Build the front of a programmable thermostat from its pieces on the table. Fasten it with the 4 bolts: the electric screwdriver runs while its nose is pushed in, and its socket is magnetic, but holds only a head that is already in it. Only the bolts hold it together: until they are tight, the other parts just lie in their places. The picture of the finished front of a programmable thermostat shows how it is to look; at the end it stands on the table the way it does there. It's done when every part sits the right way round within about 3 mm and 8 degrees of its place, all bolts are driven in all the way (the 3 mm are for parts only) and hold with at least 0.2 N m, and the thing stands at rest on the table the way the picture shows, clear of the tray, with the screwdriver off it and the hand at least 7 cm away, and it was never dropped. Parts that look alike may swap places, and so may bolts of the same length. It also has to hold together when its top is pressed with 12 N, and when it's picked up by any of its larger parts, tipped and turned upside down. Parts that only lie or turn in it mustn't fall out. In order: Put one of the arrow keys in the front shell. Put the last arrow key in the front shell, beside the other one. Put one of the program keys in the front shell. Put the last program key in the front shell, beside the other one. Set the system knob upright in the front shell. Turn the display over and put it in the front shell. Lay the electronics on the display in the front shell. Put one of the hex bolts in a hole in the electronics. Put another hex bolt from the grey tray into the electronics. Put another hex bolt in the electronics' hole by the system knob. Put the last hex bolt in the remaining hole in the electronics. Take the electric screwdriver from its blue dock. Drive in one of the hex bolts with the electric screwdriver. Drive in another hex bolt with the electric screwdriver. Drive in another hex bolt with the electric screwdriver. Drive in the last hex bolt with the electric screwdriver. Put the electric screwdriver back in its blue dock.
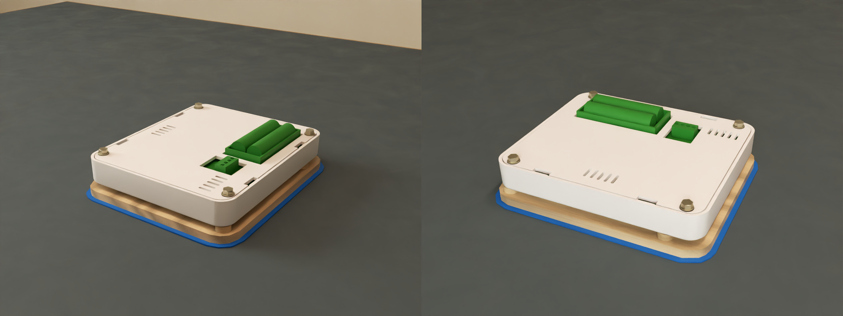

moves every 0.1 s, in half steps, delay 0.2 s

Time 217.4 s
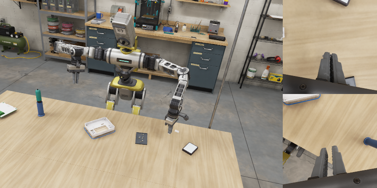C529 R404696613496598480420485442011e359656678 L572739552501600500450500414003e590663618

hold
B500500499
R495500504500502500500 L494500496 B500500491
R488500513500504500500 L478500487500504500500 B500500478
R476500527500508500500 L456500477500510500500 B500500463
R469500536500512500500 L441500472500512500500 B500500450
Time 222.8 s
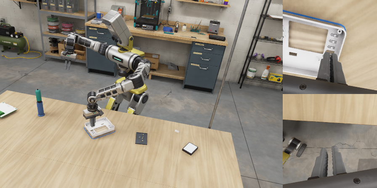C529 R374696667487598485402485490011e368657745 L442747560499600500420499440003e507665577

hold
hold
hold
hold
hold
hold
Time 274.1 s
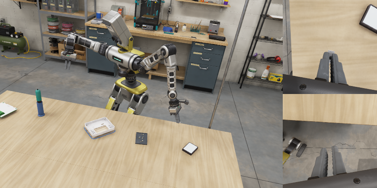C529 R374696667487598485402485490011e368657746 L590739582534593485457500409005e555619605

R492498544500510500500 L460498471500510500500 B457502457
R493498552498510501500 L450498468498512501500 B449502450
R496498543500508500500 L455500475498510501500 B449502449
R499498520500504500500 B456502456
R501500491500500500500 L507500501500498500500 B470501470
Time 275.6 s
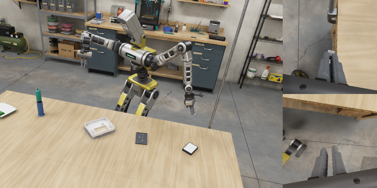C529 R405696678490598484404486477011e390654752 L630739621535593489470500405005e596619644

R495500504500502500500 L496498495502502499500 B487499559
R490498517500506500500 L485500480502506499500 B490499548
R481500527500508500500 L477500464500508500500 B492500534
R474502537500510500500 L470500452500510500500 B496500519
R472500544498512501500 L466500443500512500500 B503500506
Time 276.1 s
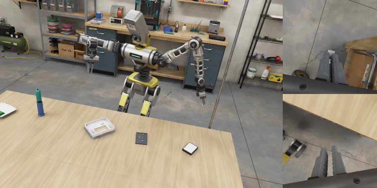C529 R420696662493598481411486458011e390655734 L653739654537593497490501400005e612619664

R473500541500512500500 L467500444499512498500 B516500500
R480502530502510499500 L474498457499508498500 B531500499
R489502515 L485500474500506500500 B545500499
L493500488 B554500500
R498502501500500500500 B556500500
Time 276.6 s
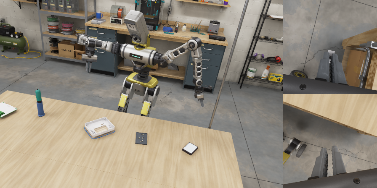C529 R411696660491598482408485465011e385657733 L642739634537593494483500401005e603619648

B551500500
B541500500
L501500502 B526500500
B510500500
hold
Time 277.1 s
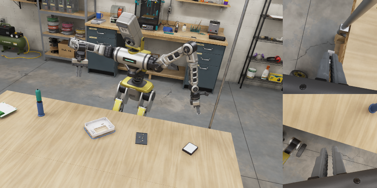C529 R400697638492598482408486465011e374658712 L631739611537593494482500402005e592619626

hold
hold
hold
hold
hold
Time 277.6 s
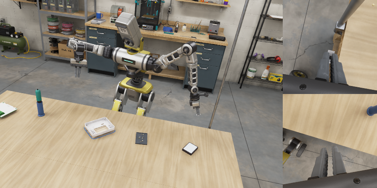C529 R400696638491598482408485465011e374658712 L632739612537593493482500402005e593619626

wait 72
L500498500
L500492500
L500484500
L500476500
L500472500
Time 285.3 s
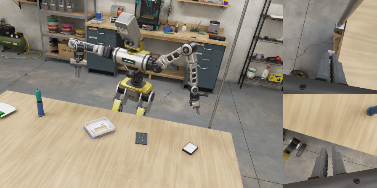C529 R400696638491598482408485465011e374658712 L632738612537593493482500402005e591618626

L500472500
L498476501
L498482501
L500488500
hold
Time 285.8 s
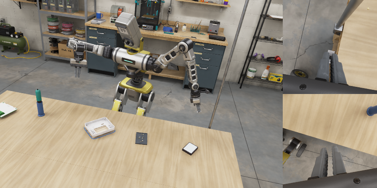C529 R400696638491598482408485465011e374658712 L631731612537593493482500402005e583613624

hold
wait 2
L499500498 B500500497
R496500506500502500500 L494500491500502500500 B500500488
R489500520500506500500 L484500476500506500500 B500500474
R482500535500510500500 L471500460500510500500e485498489 B500500460
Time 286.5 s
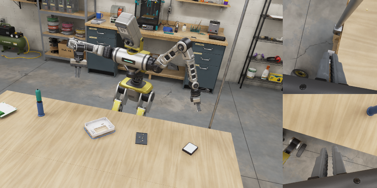C529 R400696639491598482407485465011e375658714 L631730611537593493482500402005e581613622

R479500545500510500500 L465498450501516497500e494496500 B500500447
R482500546500510500500 L460496445498518496500 B500500437
R488500539500510500500 L461496451497514499500 B500500430
R492500533500510500500 L469496465497510499500 B500500426
R495500524 L478498477497506499500 B500500425
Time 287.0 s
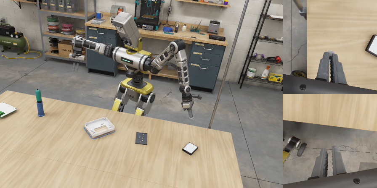C529 R389696669487598484401485491011e384662750 L604730579534592482454500411005e563612608

R499500513500504500500 L487498488 B500500427
R501500502 L499500498 B500500432
R500500489502498499500 L511500506500498500500 B500500440
R499500477502494499500 L526502515503494501500 B500500451
R499500466500492500500 L539502523503492501500e497500499 B500500464
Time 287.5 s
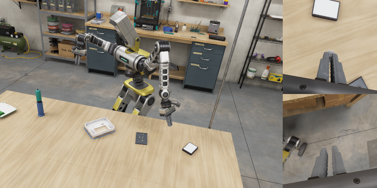C529 R386696706483598489404485523011e404662780 L563729553528592471429499430005e539612596

R495500457500490500500 L550502527503490501500 B500500478
R496500452500488500500 L557504533503482503500
R496500452500488500500 L557502529503482501500e503504497
R497500460500490500500 L547500520500488500500e513502499
R499500477500494500500 L527500513
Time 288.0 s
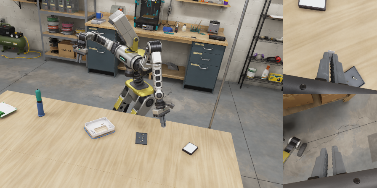C529 R386696705483598490403486522011e403659779 L564730555527593475431500428005e532613593

R501500491 L511500506500498500500
L503500503
R499500498 L502500499
hold
hold
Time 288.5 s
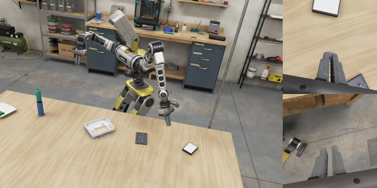C529 R386696700483598489403486518011e401658776 L569730558528593475434500425005e535613593

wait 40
L494500502
L484502502
L465504505
L444506512
L424508516e515494511
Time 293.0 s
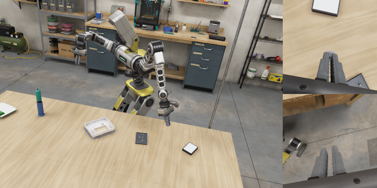C529 R386696700483598489403486518011e401658776 L567730558528593475434500425005e534612594

L408510518e536500509
L399512522501496502500e555512503
L398512524499488507500e566528493
L402512525498476512500e570544482
L408512522498464516500
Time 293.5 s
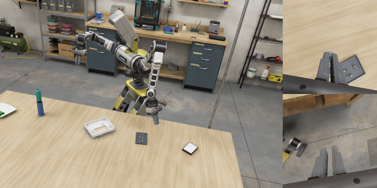C529 R386697700483598489403486518011e401658776 L545733563528593476436500424005e545614595

L411514521497452520500
L415514519497440525500
L417512519500434526500
L417512519502432525500
L417512519503430523500
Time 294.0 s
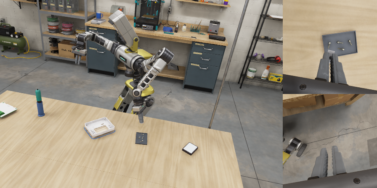C529 R386696700483598489403486518011e401658776 L520736568520597483474489404005e552626587

L418512520503430523500
L415510519504432520500
L411510519507438517500e472550464
L408510518507450512500
L405512517504464509500
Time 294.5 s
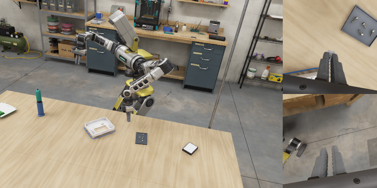C529 R386696700483598489403486518011e401658776 L496739574507600496542494409005e549640578

L402512518503478507500
L398510520502490506500
L400512519
L408516518
L424522516
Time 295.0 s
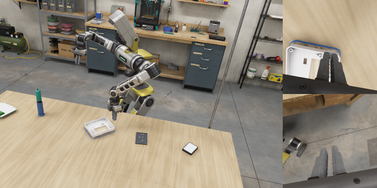C529 R386696700483598489403486518011e401658776 L470742578502600500559498419005e524641573

L446524511
L468522506
L486518502
L496512500
hold
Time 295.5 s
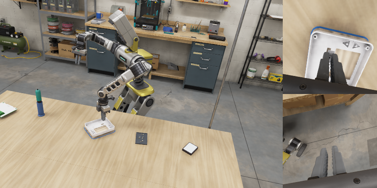C529 R386696700483598489403486518011e401658776 L457747581502600500559499419005e508643573

hold
hold
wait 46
L500502500497500499500
L500502500493498494500
L500502500487498490500e473498509
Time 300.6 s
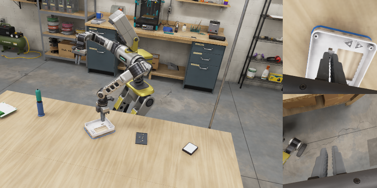C529 R386696700483598489403486518011e401658776 L457749581502600498559497419005e508643574

L499500498479498485500e465506510
L499502498473500481500e456514509
L499508498476500484500e456518509
L499514498483498490500
L500512500491498495500e480512504
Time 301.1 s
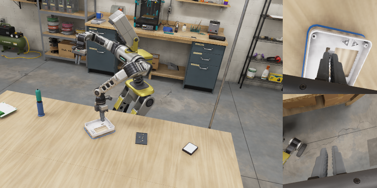C529 R386696700483598489403486518011e401658776 L457750580516597480558474422005e498645576

L502506499
hold
hold
hold
hold
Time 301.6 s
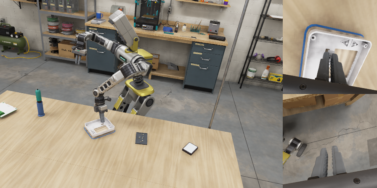C529 R386696700483598489403486518011e401658776 L457751580517596477558471423005e496647576

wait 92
L498498501503500503500
L497494499509500505500
L497490499515500511500
L497488497519500516500
L497488499522502517500
L497488499521502515500
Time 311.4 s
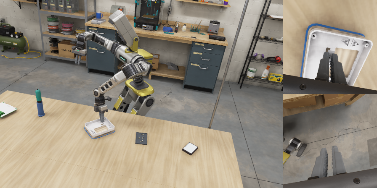C529 R386696700483598489403486518011e401658776 L457750580512598485559481422005e503647574

L498492501517500510500
L497494499511500506500
hold
hold
hold
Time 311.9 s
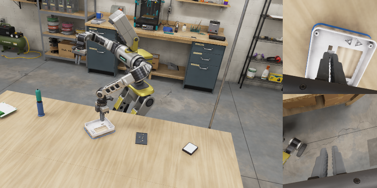C529 R386696700483598489403486518011e401658776 L456747580501600500559499420005e512649571

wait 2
R500502500
R500506500
R500512500e500514500 L501498502e509510501
R500516500
R500520500e499524498 Le513514501
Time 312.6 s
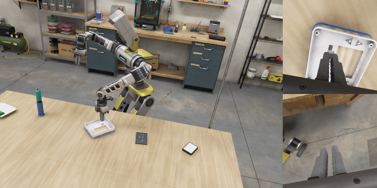C529 R386699700483598489403486518011e402659776 L456747580501600500559499420005e513649571

R500522500e499528498 L499498498
R500530500
R500530500e500532500 Le514518503
R500536500e500538500 Le517524504
R500540500e500544500 Le517528506
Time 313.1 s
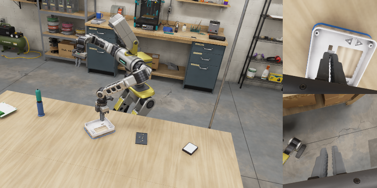C529 R386706700483598489403486518011e401666776 L456747580501600500559499420005e516653571

R500538500e500542500 Le517524506
R500542500e500542500 L500498500e517526504
R500544500e500544500 Le515528505
R500546500e500546500 Le516530507
R500546500e500546500 Le516532507
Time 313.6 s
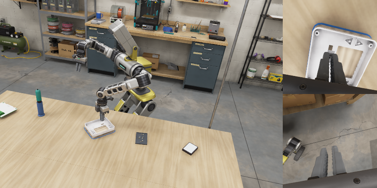C529 R386717700483598489403486518011e401677776 L456747580501600500559499420005e520661573

R500544500e500546500 Le514532507
R500544500e500544500 Le513530506
R500544500e500544500 Le511530506
R500542500e500542500 Le509528507
R500538500e500540500 Le509528507
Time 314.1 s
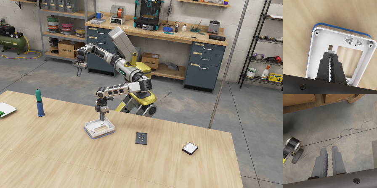C529 R386729700483598489403486518011e401689776 L456747580501600500559499420005e524669574

R500536500e500536500 Le509526505
R500534500e500532500 L500502500e506524504
R500530500e500530500 Le506520504
R500526500
R500522500e500522500 Le503516503
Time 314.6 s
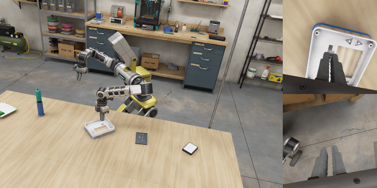C529 R386737700483598489403486518011e401699776 L456747580501600500559499420005e526676576

R500518500
R500512500
R500506500 L500500500
hold
hold
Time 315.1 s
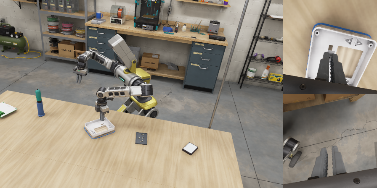C529 R386741700483598489403486518011e401702776 L456747580501600500559499420005e526678576

R500500500
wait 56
L500500500497500499500
L500500500491500495500
L501502502485500489500
L502502504478500483500
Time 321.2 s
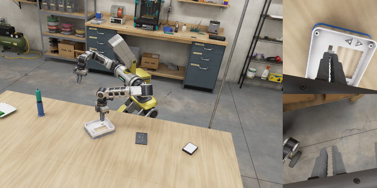C529 R386741700483598489403486518011e401702776 L456747580502600498559497420005e525677576

L502504504475500482500
L503508501477500486500e460486512
L502514499485500489500e472506500
L502520499493500494500
L502520499e493514492
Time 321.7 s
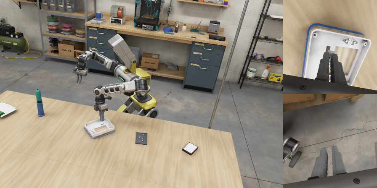C529 R386741700483598489403486518011e401702776 L457749581515597479557474422005e515672579

L502516499
L500512500
L500508500
L500508500
L500508500
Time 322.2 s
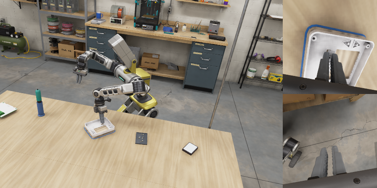C529 R386741700483598489403486518011e401702776 L457753580517596478557472423005e513675578

L499506503
hold
L499502503503500503500
L498502501507500506500
L498502501515500511500
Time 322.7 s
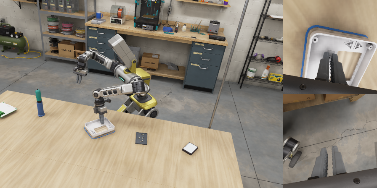C529 R386741700483598489403486518011e401702776 L457754581517596478557472423005e513675578

L497502499522500517500
L499504498525500520500
L499504498525500518500
L499504498515500511500
L499502498506500504500
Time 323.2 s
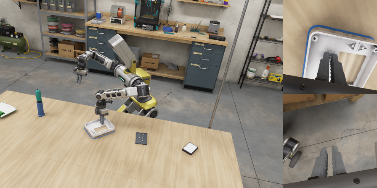C529 R386741700483598489403486518011e401702776 L457755580504600495559493420005e524681574

hold
L497502499
hold
L497502499
hold
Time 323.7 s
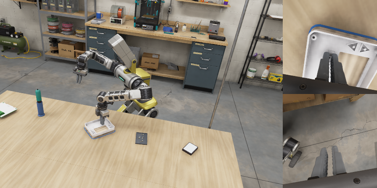C529 R386741700483598489403486518011e401702776 L457755580501600500560499420005e525682574

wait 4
L497502499500500500514
L497502499500500500513
hold
hold
L499498498
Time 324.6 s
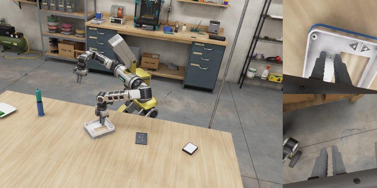C529 R386741700483598489403486518011e401702776 L456755580501600500560499420018e525682574

L498494501
L498488501
L500482500
L500478500
L500476500
L500476500
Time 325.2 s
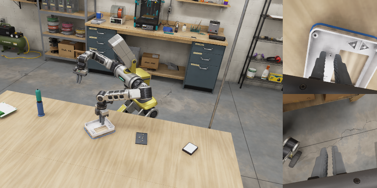C529 R386741700483598489403486518011e401702776 L456752580501600500560499420018e525681574

L500482500
L502488499
hold
L500498500
hold
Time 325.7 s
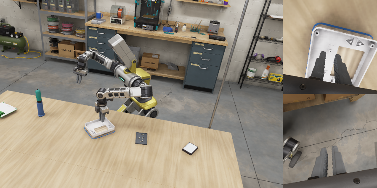C529 R386741700483598489403486518011e401702776 L456748580501600500559499420018e526679575

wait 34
L500498500
R500494500 L500492500
R500482500e500482500 L499482498e501482502
R500468500e500468500 L500470500e500466500
R500458500e500456500 L500460500e500456500
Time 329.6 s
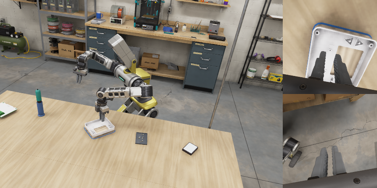C529 R386739700483598489403486518011e402701776 L456745580501600500560499420018e526678575

R500452500e500448500 L500452500e502450499
R500444500e500440500 L500442500e502440499
R500436500e500434500 L500434500e501432497
R500430500e498430501 L500430500e500428496
R500428500e496428500 L500430500e499424492
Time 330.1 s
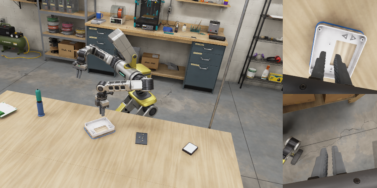C529 R386726700483598489403486518011e402686776 L456732580501600500560499420018e526664576

R500428500e494426500 L500428500e499420487
R500430500e493426503 L500430500e500420483
R500434500e491430504 L500434500e497420477
R500440500e488436503 L500440500e498424473
R500448500e486442503 L500448500e499430470
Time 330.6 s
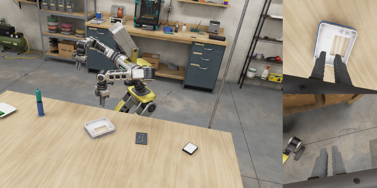C529 R386707700483598489403486518011e403668776 L456713580501600500560499420018e526647579

R500458500e486452503 L500460500e498438468
R500470500e484464504 L500470500e498448468
R501482502e487476505 L500482500e498462468
Re489488505 L500492500e500476472
Le500486478
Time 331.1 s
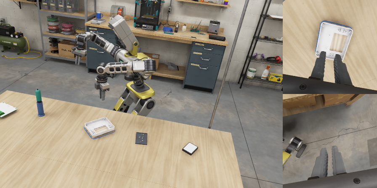C529 R386697700484598489403486518011e403658776 L456703580501600500560499420018e526636578

Re494498502
hold
hold
hold
L500498500501500502500
